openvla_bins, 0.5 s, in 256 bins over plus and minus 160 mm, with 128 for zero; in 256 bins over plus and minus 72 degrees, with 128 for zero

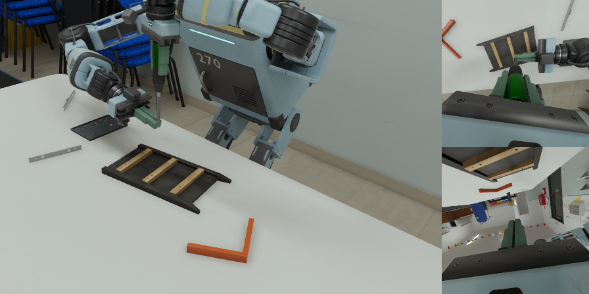R -171 -63 1190, 75 52 -40, 62 -35 71, 2. L -149 -192 1107, -8 86 50, -52 -46 72, 31. Base. Camera 1461, 8 -86 -50

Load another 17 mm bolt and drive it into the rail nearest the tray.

128 128 128 128 128 128 0 128 133 131 128 128 128 0 128 128 128
